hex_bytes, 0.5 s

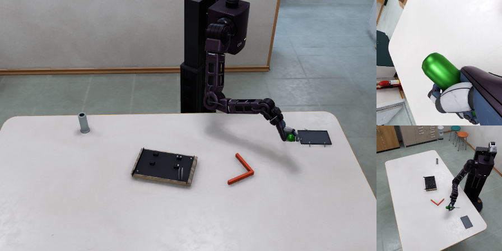R 500 1184 1265, 97 12 -23, -23 77 -60, 0, tips 30 54 86, 17 31 58, 5 29 57, -8 26 54, -18 26 52. Base. Camera 1328, 0 66 75, 100 -1 0

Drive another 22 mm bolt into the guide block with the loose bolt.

A7896D31D76087C699FFF800800800800800800800800800800800800800800800800800800
